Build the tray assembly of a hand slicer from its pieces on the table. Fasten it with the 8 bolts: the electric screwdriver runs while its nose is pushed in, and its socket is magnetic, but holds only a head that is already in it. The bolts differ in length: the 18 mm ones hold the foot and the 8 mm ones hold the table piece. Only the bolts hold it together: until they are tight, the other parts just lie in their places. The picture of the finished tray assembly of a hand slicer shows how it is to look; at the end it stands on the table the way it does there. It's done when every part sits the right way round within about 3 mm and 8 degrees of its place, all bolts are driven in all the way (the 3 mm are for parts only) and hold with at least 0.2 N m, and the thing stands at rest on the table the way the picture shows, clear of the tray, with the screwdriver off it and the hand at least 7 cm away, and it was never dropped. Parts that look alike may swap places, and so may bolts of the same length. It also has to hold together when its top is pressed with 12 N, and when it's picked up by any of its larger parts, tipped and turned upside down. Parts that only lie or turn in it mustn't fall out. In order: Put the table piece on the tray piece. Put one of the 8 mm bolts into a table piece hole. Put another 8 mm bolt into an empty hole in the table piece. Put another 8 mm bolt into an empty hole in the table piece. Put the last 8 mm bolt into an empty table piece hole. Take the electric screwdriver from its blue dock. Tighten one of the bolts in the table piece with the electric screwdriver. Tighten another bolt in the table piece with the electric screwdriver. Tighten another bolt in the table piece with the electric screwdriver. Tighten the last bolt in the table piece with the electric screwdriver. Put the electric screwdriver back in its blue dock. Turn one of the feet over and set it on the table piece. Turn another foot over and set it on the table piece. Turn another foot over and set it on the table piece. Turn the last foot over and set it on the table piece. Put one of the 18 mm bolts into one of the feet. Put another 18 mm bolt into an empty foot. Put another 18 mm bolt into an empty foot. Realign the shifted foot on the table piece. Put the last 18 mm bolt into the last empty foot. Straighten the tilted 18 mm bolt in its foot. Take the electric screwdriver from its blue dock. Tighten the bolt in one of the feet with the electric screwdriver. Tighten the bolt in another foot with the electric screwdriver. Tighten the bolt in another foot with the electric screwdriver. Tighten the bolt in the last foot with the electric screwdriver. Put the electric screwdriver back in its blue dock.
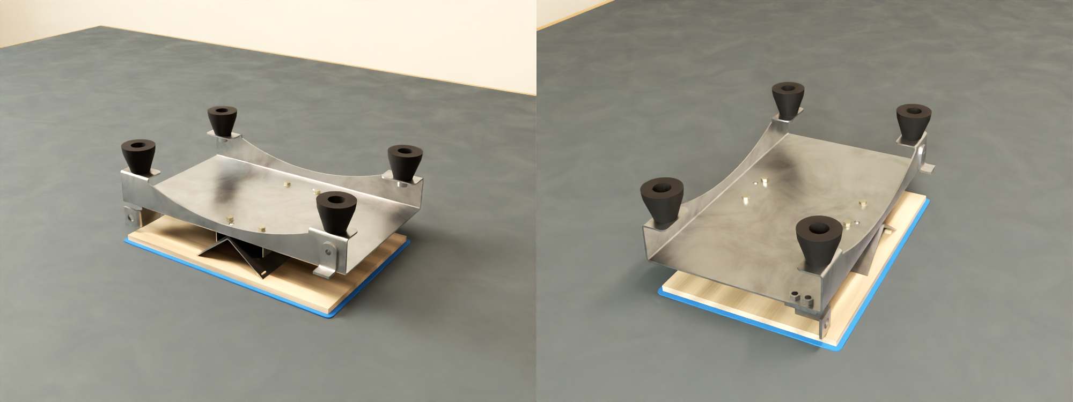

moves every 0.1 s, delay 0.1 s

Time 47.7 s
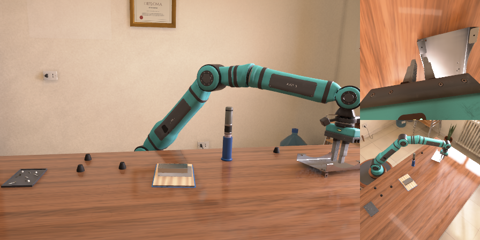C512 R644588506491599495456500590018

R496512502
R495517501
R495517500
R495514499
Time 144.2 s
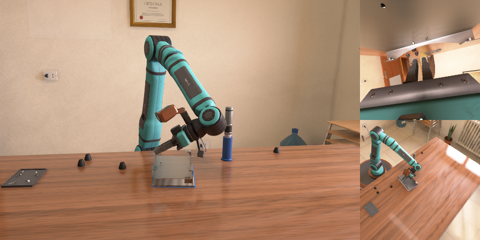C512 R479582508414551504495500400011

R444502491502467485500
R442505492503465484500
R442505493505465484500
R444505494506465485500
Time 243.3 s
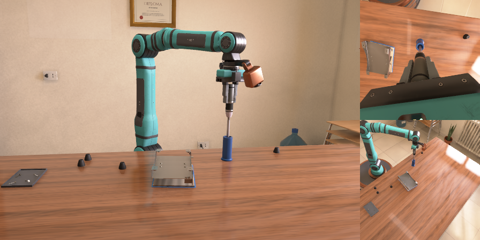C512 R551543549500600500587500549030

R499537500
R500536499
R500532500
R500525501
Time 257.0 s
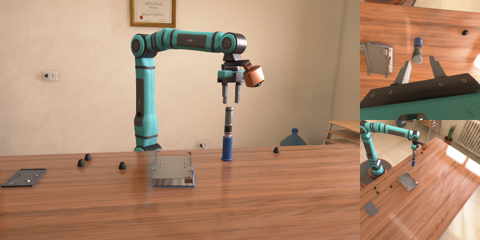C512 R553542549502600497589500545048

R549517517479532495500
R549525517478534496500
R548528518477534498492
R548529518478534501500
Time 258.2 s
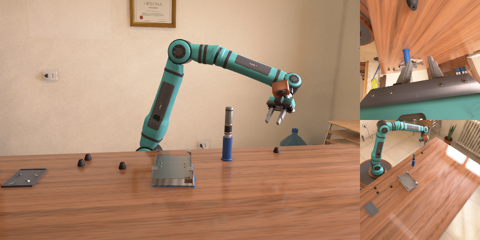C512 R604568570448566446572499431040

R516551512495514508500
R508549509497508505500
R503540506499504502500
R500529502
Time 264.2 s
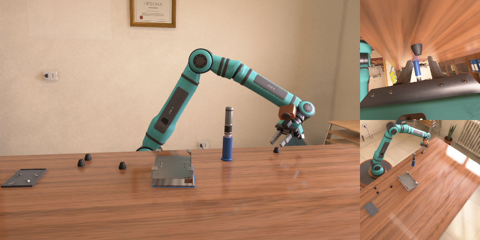C512 R610592574434557452559500419040

R500513501
R500512501
R499510500
R499508500500500500500
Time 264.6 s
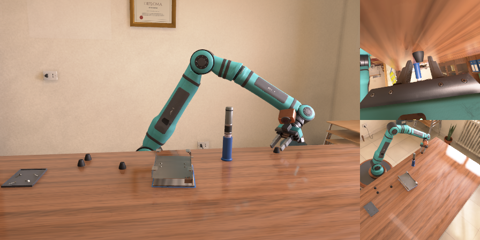C512 R610597574434557452559500419040

R499505500
R500503500
hold
R499500500
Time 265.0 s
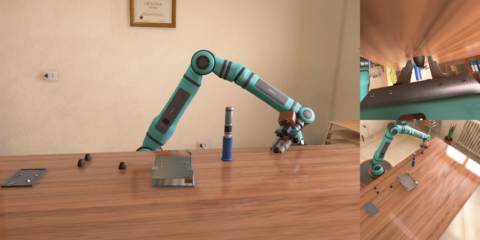C512 R611600574434557452559500419040

hold
R499499501500500500460
hold
hold
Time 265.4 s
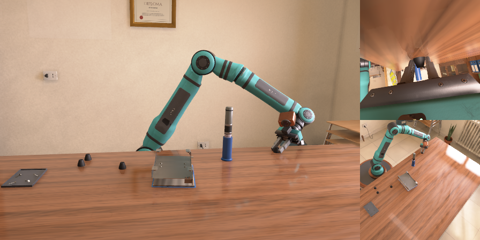C512 R611600574434557452559500419028

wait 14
R498497500501500499500
R498494500502500497500
R497493499505500492500
R497493499509500486500
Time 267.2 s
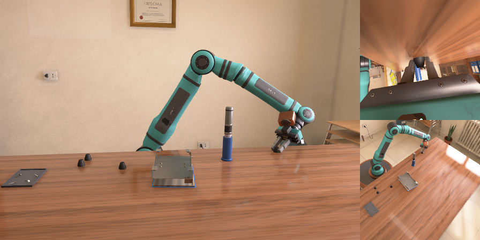C512 R610599574435559453559500419027

R497495498514500479500
R497496499519500473500
R497496498522500469500
R497496499523500467500
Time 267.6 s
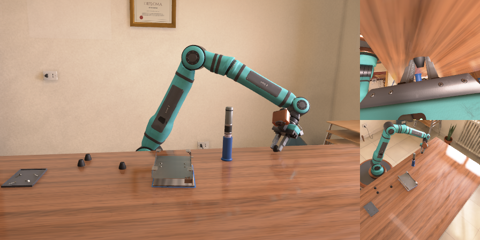C512 R610598573452581465559501419027

R498496499523501466500
R499497499523501466500
R499499499523500467500
R498501499522500468500
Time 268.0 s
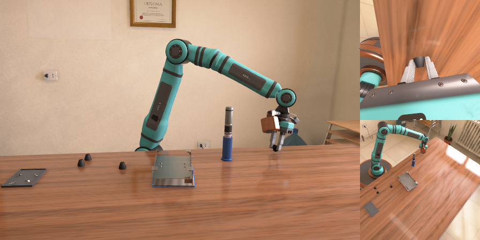C512 R609598573488599492559501419027

R498502499520500470500
R498501498517501474500
R499501498514501479500
R499501499510500485500
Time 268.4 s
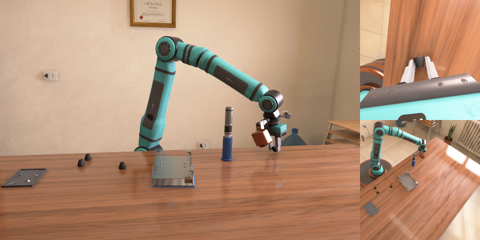C512 R609599573522596517559500419027

R499502500507500490500
R498501500505500493500
R498500501503500495500
R498499501502500497500
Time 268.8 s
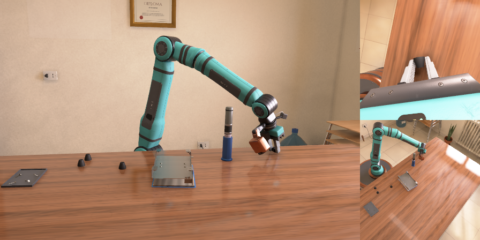C512 R609600573534591525559500419027

R498499501501500498500
hold
R499499500501500499500
R499499500500500500514
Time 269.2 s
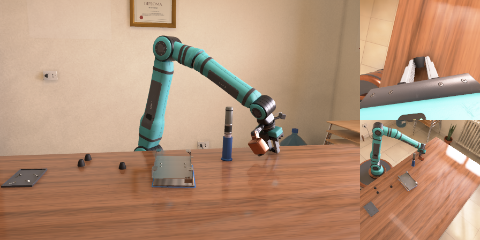C512 R609600573536589527559500419027

R499499500500500500513
hold
hold
hold
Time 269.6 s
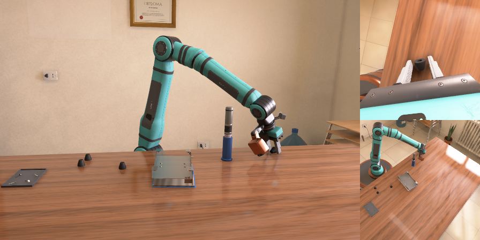C512 R609600573536589527559500419040

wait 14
R499498500498500502500
R499498500496501506500
R499497501492502512500
R500497501488502518500
R500498502484502524500
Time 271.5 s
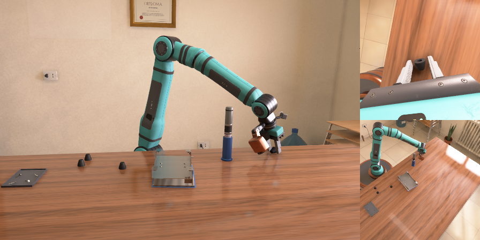C512 R609600573532592524558500419040

R501498500481502528500
R499498499479502531500
R498498499479501532500
R497499499479500533500
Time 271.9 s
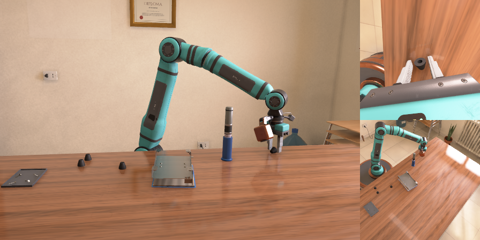C512 R609599573500600501556500417040

R497499499479500533500
R497499499479500533500
R497500500480500532500
R497500500482500528500
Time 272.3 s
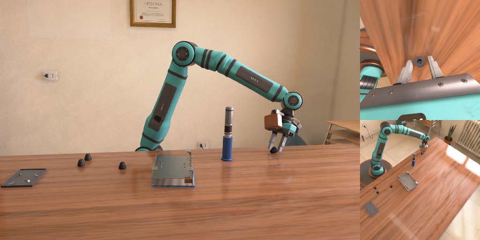C512 R608599572467592478555500417040

R497500500485500524500
R497499500489500517500
R498499500493500511500
R498498500
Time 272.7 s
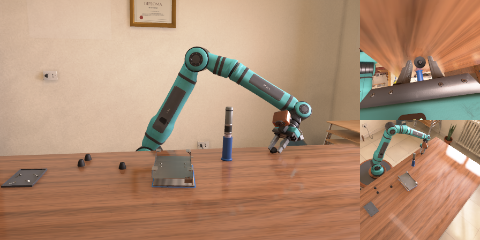C512 R608599572439568460555500417040

hold
R498498500500500501500
R499499500
hold
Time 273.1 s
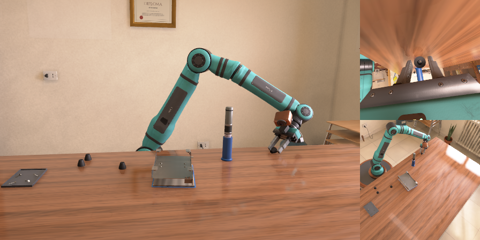C512 R608599572436564457555500417040

hold
hold
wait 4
R499498500500500500460
hold
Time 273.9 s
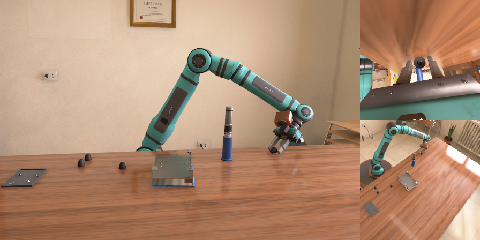C512 R608599572436564458555500417040

hold
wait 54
R498494501
R497487501
R496476498501500499500
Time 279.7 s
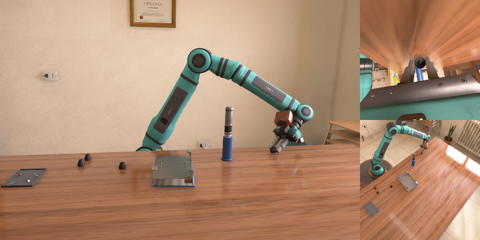C512 R608599572436564458555500417027

R494467494501500498500
R487467481503500494500
R479471468505500491500
R470479457507500488500
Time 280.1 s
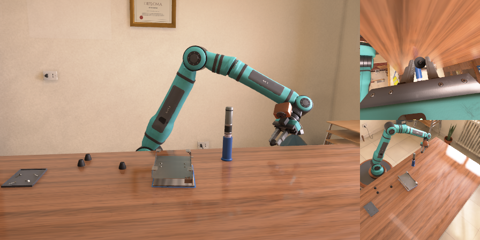C512 R605589569438567459555500417027

R466486453508500487500
R465490451508500486500
R465491450508500486500
R464492450508500486500
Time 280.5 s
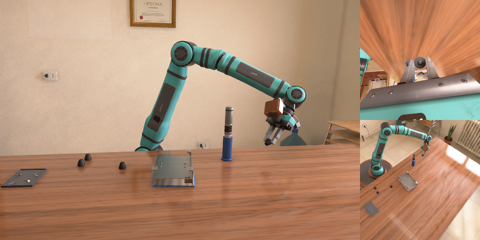C512 R594584552450580467555501416027

R463494452509500486500
R461494455509499485500
R459493459509499485500
R455490464509500484500
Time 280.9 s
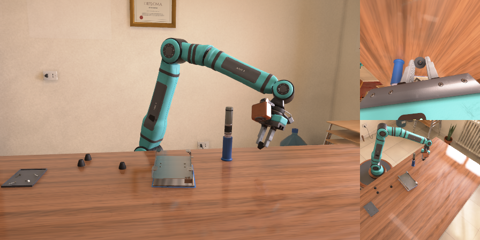C512 R581582535464591478555501417027

R450489470509500484500
R445489475509500484500
R441490481509500484500
R439490487509500485500
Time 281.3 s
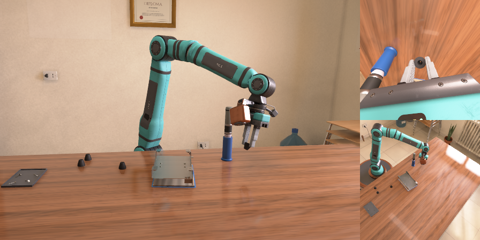C512 R564579524483598489556501417027

R439491493510500485500
R441490500509500486500
R442490505509501486500
R443490509509500487500
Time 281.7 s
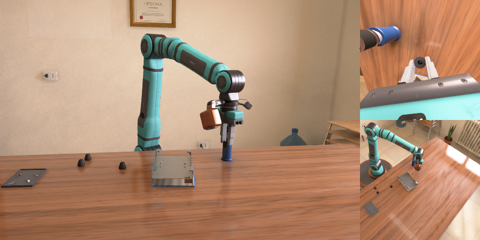C512 R543577521501600502556501417027

R442490511509500487500
R443490511508500487500
R443490511508500488500
R451495511507500490500
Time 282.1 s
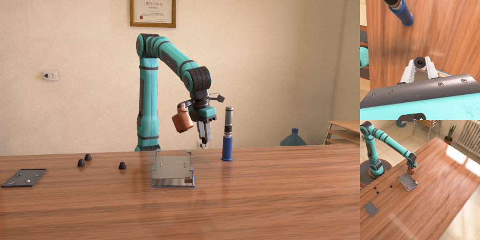C512 R525574524516598511556500417027

R460503510506500492500
R476512508504500495500
R488516505
R497516503
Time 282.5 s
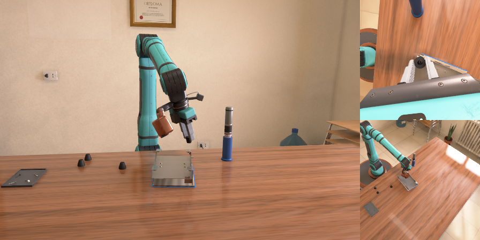C512 R510575527528594519556501417027

R500512501500500500500
R500508501
R500505501
hold
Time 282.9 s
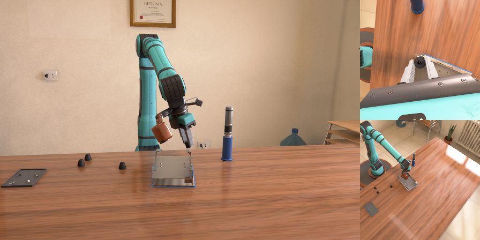C512 R510579528528594520556501417027

hold
R500499501
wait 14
R500501501
R500503501
R500504501
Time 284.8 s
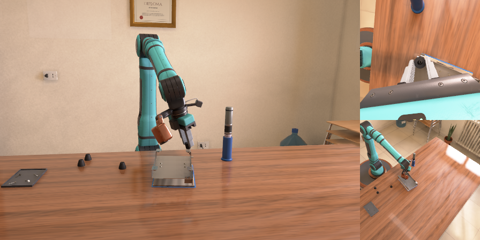C512 R510580528528594520556501417027

hold
R500501501
hold
R500501501
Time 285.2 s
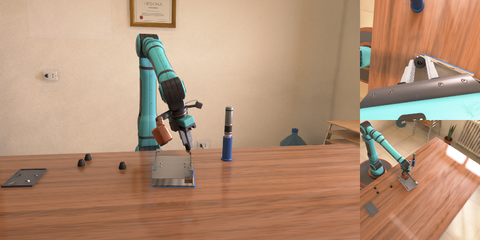C512 R510582528528594520556501417027

hold
hold
hold
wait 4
R500500501500500500514
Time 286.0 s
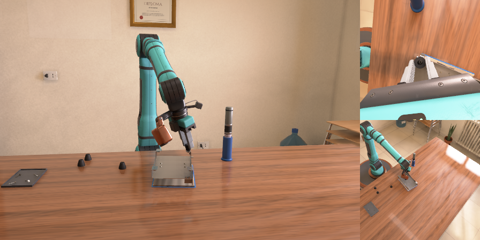C512 R510582528528594520556501417027

R500500501500500500513
R500499501
hold
hold
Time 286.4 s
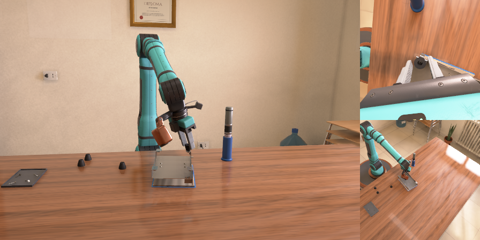C512 R510582528528594520556501417040

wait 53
R499496501
R499491502
R498480501
R497468501
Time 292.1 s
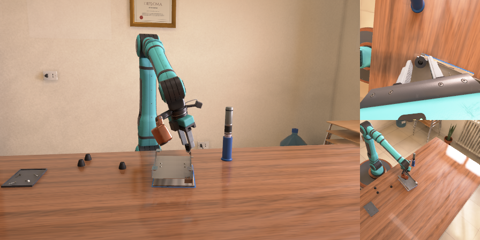C512 R510581528528594520556501417040

R485467498497505504500
R468475497494510510500
R451489496492516516500
R442501496491519520500
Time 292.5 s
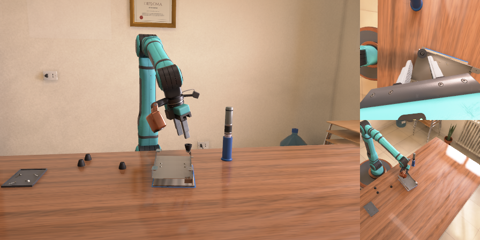C512 R503571527523596514549501413040

R436509495492521522500
R433511495492521523500
R430512496494521523500
R429511497495520524500
